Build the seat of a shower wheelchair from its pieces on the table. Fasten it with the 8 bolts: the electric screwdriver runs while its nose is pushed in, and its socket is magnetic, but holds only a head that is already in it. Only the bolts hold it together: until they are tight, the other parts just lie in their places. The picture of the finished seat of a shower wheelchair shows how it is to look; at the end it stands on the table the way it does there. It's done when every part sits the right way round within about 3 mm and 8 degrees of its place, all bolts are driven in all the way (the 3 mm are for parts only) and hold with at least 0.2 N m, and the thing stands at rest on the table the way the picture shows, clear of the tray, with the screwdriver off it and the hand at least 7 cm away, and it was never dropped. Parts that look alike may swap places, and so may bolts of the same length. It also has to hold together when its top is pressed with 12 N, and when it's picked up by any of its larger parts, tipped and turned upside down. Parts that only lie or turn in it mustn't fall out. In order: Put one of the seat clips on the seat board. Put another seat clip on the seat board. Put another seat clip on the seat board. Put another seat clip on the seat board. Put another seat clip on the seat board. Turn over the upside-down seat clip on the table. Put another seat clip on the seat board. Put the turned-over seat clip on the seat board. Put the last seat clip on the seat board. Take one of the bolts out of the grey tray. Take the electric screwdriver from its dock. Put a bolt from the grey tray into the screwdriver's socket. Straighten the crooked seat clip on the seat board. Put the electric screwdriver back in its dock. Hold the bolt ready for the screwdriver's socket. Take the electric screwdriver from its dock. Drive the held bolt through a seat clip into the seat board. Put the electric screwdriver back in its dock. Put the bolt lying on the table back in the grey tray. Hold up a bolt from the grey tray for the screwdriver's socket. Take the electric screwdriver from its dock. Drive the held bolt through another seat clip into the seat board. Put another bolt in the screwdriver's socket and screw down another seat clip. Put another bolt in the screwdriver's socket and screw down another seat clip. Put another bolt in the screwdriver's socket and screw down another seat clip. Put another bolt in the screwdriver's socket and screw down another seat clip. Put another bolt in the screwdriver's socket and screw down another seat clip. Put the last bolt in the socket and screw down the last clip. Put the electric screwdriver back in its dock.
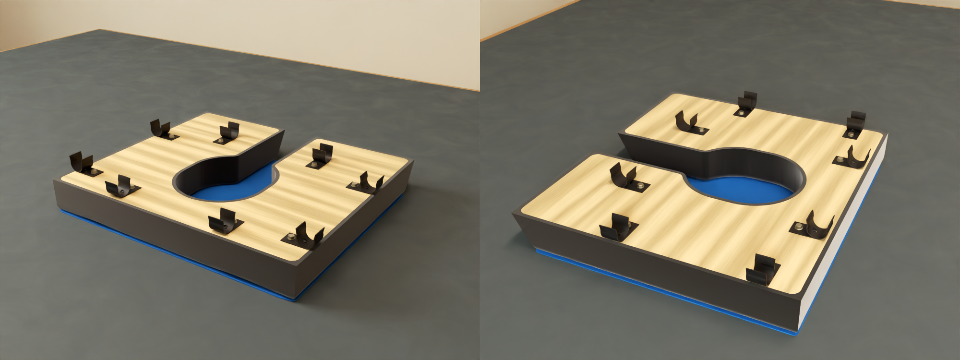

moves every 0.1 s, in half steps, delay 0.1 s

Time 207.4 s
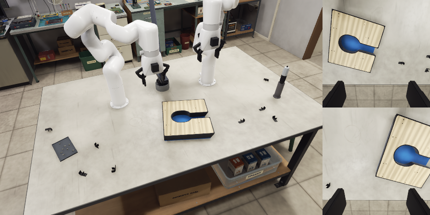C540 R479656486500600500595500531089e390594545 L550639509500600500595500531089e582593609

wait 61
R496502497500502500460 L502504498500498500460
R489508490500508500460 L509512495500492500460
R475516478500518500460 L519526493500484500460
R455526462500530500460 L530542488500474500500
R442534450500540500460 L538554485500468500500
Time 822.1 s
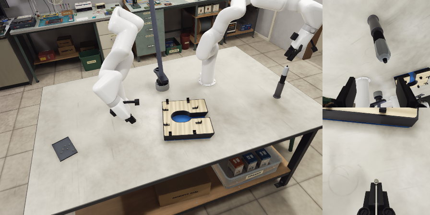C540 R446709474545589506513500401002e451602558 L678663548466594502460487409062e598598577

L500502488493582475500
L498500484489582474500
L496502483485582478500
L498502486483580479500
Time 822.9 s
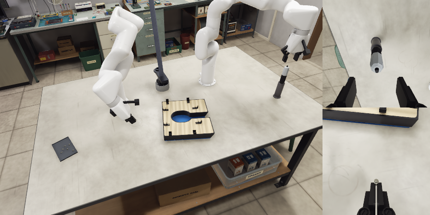C540 R446709474545589506513500401002e451602558 L677666542499600501400499494062e583592589

L500518500
hold
hold
hold
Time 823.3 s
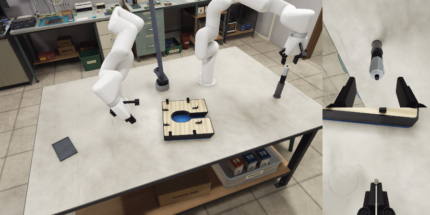C540 R446709474545589506513500401002e451602558 L678669542500600500400500496063e583592589

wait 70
L500500500500500500488
L500502500500496500500
L500506500500492500500
L498514500500486500500
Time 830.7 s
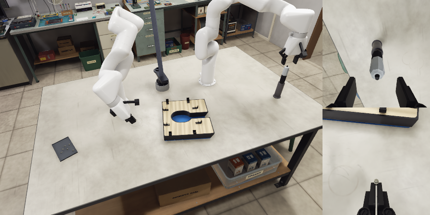C540 R446709474545589506513500401002e451602558 L678670542500600500400500492050e583592589

L498522498500478500500
L496526497500472500500
L496528497500472500500
L496534499500476500500
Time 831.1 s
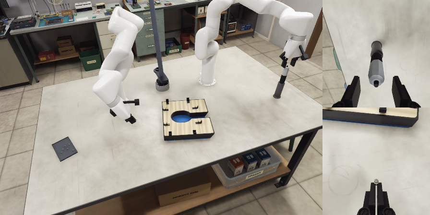C540 R446709474545589506513500401002e451602558 L677674542500600500403500475050e583592589

L498540502500482500496
L497544504500488500500
L497544504
L500536500498500500506
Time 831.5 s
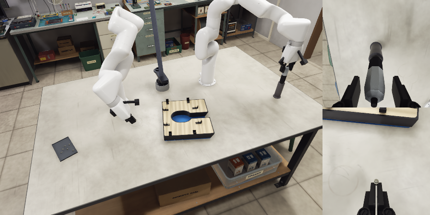C540 R446709474545589506513500401002e451602558 L677683542500600500406500466046e584592587

L500530500
L502516498
L500508500
hold
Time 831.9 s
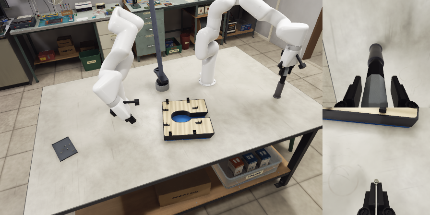C540 R446709474545589506513500401002e451602558 L677687542500600499406499467047e585592586

L500500500500500500460
L500500500500500500460
L500500500500500500460
hold
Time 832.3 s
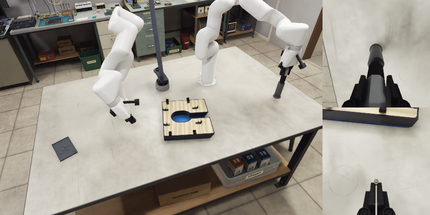C540 R446709474545589506513500401002e451602558 L677687542500600499406499467029e585592586

hold
hold
hold
hold
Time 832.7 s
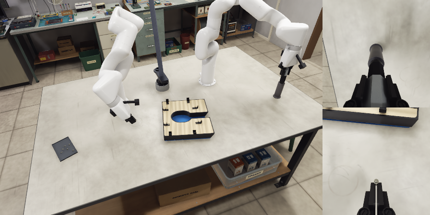C540 R446709474545589506513500401002e451602558 L677687542500600499406500467029e585592586

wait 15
L500490500
L500480500
L502464500
L504454501
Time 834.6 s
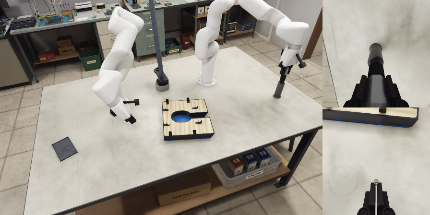C540 R446709474545589506513500401002e451602558 L677683542499600500406499467029e584592587

L504442501
L504434499
L503430496
L501430496
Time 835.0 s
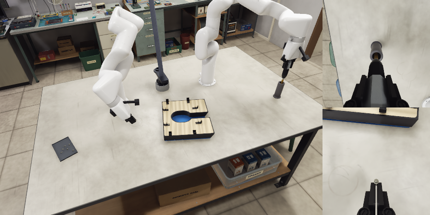C540 R446709474545589506513500401002e451602558 L677672542500600499406499467029e583592589

L500432500
L500430502
L478436495502498502500
L450452483503496506500
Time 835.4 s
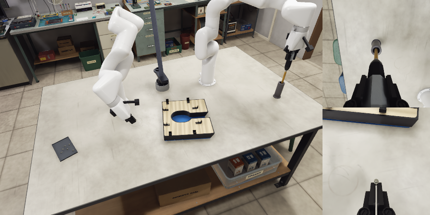C540 R446709474545589506513500401002e451602558 L676658542499600500406499466029e581591591

L418470467503496510500
L402486462503496510500
L394502459504496513500
L396502460504494513500
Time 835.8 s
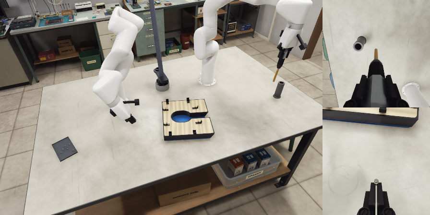C540 R446709474545589506513500401002e451602558 L657655535492600502407493463029e575591596

L398496462504494515500
L396494464502494514500
L394494465502494514500
L393496471502494514500
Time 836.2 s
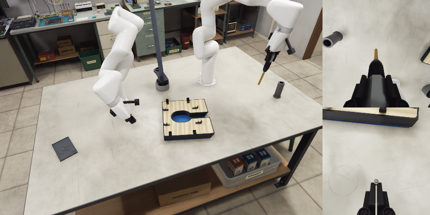C540 R446709474545589506513500401002e451602558 L636654528483598503410486459029e571591600

L393496469502494514500
L397496470502494512500
L397494468502492512500
L392492465502492514500
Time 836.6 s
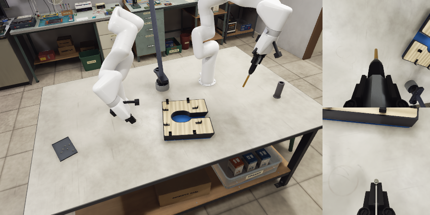C540 R446709474545589506513500401002e451602558 L614654521474596504414478455029e567591604

L396492466502492514500
L394494465502494514500
L393496467502494514500
L393498467502492514500
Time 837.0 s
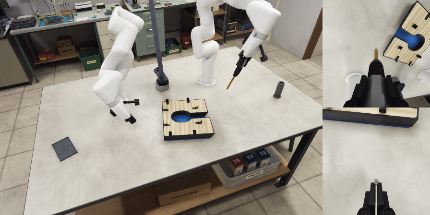C540 R446709474545589506513500401002e451602558 L589653514463593504419470449029e566591606

L394502465502492514500
L396502462500492512500
L394504461500492512500
L394502463500492514500
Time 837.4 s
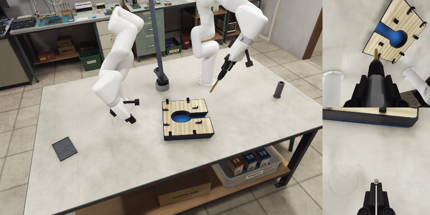C540 R446709474545589506513500401002e451602558 L570653507456590503424465445029e565591606

L394504465500492514500
L394504465500492514500
L394506465500490514500
L400506462500490514500
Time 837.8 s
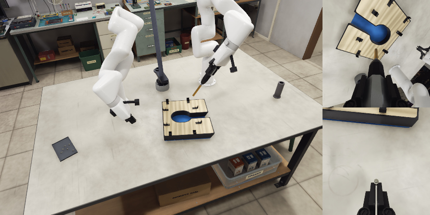C540 R446709474545589506513500401002e451602558 L546655500447585501432458440029e565591605

L396506460500490514500
L395508455500490512500
L397510454498490512500
L397516456498490514500
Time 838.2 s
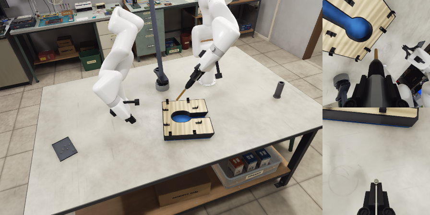C540 R446709474545589506513500401002e451602558 L524657491440580498440453435029e566591599

L399522458498490514500
L398528460498490514500
L400530460498490514500
L402530461498488514500
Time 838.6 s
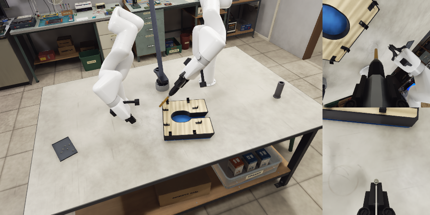C540 R446709474545589506513500401002e451602558 L506662484434575495448449432029e566591589

L414530466498490512500
L423534475499492508500
L442532484499496506500
L463524491
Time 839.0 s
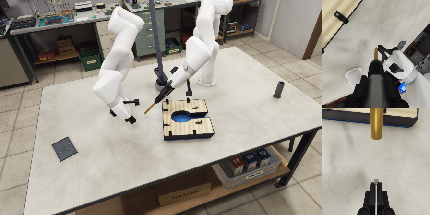C540 R446709474545589506513500401002e451602558 L490669480430571492454446429029e565592580

L485514492498498502500
hold
hold
hold
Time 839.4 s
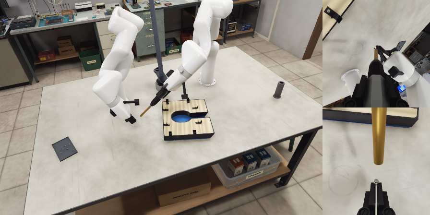C540 R446709474545589506513500401002e451602558 L488671479430571491455445429029e565593578

hold
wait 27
L500500500
L492506501
L484514502
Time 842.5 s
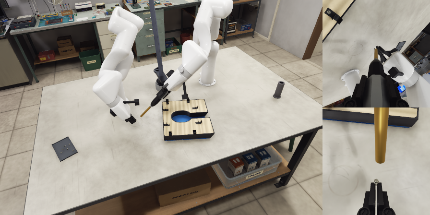C540 R446709474545589506513500401002e451602558 L487672479430571490455445429029e565593577

L473520502
L474520500
L477518503
L484512502
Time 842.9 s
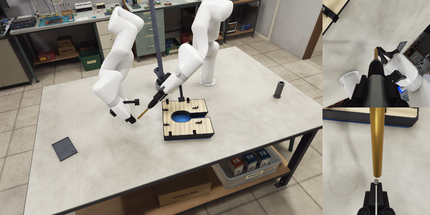C540 R446709474545589506513500401002e451602558 L482676479430571491455446429029e564594574

R500498500 L492506499
L494506499
L494504501
L494506501
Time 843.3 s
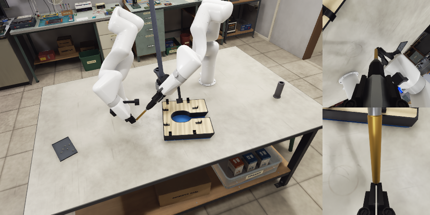C540 R445709474544589506513500401002e451602558 L481677479430570491455445429029e564594573

L494506501
hold
hold
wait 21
L496504501494504499500
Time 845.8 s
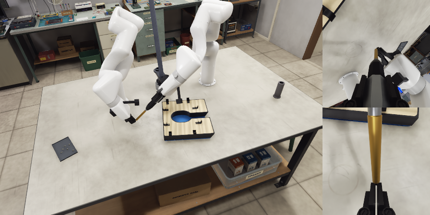C540 R445709474544590506513500401002e451602558 L481677479430570491455445430029e564594572

L497502504482516498500
L497502504468532496500
L498502502454546494500
L496502501445556492500
